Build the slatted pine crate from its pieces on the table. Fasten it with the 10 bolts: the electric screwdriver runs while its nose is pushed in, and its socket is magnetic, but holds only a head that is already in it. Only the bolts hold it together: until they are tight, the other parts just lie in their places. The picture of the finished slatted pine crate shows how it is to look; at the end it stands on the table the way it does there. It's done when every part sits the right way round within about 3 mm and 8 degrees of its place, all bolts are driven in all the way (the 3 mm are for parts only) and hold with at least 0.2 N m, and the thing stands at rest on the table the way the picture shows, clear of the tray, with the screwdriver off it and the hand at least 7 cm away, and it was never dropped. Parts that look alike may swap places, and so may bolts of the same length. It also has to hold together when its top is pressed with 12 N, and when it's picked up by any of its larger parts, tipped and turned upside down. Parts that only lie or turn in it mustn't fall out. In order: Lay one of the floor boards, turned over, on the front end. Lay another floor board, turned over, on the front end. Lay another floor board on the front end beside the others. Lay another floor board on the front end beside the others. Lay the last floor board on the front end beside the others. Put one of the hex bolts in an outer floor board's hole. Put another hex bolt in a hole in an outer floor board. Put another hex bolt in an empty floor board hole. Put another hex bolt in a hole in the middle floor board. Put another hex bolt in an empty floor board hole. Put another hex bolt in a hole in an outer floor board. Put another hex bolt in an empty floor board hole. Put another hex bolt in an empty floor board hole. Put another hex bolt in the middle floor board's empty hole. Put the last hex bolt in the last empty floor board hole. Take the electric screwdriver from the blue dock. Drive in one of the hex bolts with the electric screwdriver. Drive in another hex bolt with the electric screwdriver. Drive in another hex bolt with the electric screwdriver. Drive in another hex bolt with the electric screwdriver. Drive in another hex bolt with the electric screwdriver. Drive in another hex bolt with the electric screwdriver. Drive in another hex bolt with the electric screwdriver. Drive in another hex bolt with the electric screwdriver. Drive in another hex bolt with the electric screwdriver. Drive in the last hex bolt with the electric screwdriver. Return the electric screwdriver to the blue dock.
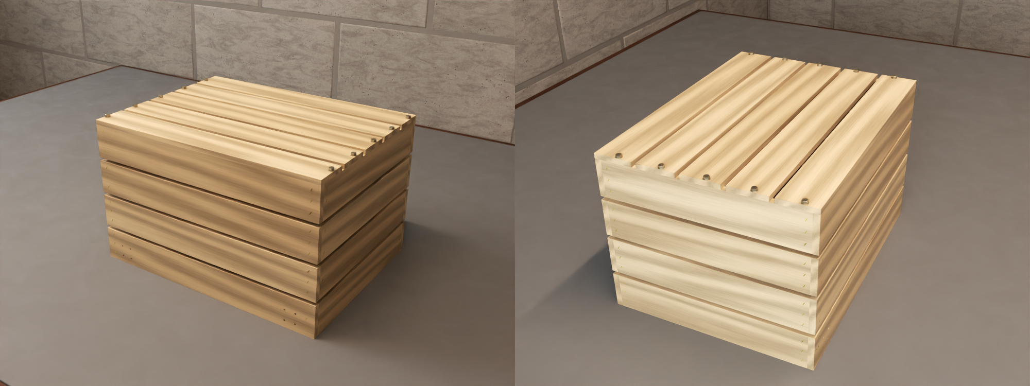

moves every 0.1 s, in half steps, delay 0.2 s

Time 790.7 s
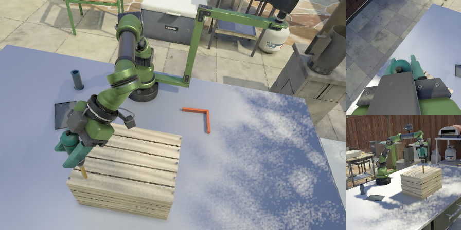C551 R453622311444571456438500579039e479595413

R611496484501478498500
R610496486501478498500e526510486
R611498488500478500500
R609504488500478500500
R607508487500480500500
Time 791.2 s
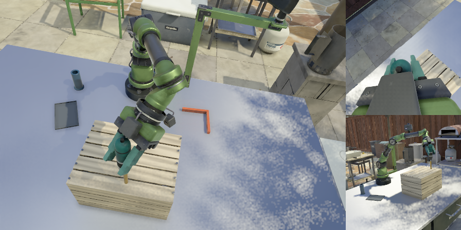C551 R483621307454571447424500565039e487596411

R595510486500482500500
R581510490500484500500
R559508492498488499500
R541508494498492499500
R523504496
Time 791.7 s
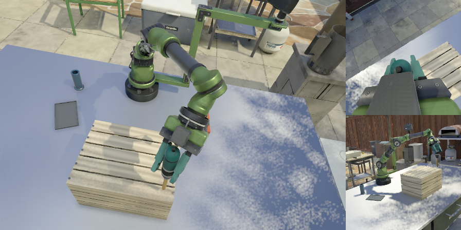C551 R509623304464571440414500551039e497601407

R509500499500498500500
hold
hold
hold
hold
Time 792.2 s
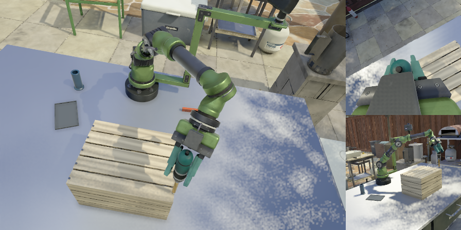C551 R515625303467571438412500547039e499602406

hold
hold
hold
hold
R502500501
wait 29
R499502502
R501506503
R502508501
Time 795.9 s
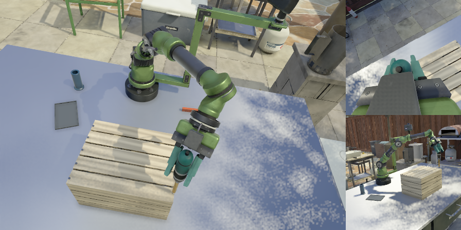C551 R515625303467571438412500547039e499602406

R500508500
R500508500
R500508500
R500508500
R499508502
